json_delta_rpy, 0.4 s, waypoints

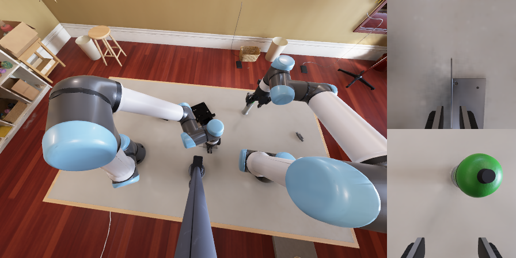R 401 -299 200, 0 0 -100, 0 -100 0, 58. L 158 -60 48, 0 0 -100, 100 5 1, 18. Camera -100 7 842, 42 5 -91, 12 -99 0

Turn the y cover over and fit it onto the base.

{"right": {"position": {"x": 0.2, "y": -0.3, "z": 0.8}, "rotation": {"roll": 0.3, "pitch": 0.0, "yaw": -0.4}}, "left": {"position": {"x": 0.0, "y": 0.0, "z": -6.0}, "rotation": {"roll": -0.5, "pitch": 0.3, "yaw": -0.7}}}
